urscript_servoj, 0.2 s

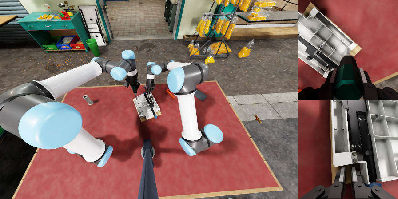R joints 19 41 80 90 74 -4, 548 -45 35, -56 11 -82, -23 93 28, 10. L joints 25 6 101 105 90 -5, 465 84 228, -3 0 -100, 50 87 -1, 33. Camera -89 -5 852, 56 -4 -83, -6 -100 0
servoj([0.3230, 0.7128, 1.3954, 1.5665, 1.2922, -0.0746]) # right
rq_move(227) # right
servoj([0.4341, 0.0989, 1.7696, 1.8338, 1.5693, -0.0866]) # left
rq_move(156) # left

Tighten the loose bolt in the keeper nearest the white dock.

servoj([0.3231, 0.7174, 1.4045, 1.5812, 1.2885, -0.0760]) # right
servoj([0.4326, 0.0928, 1.7683, 1.8268, 1.5689, -0.0888]) # left
rq_move(254) # left
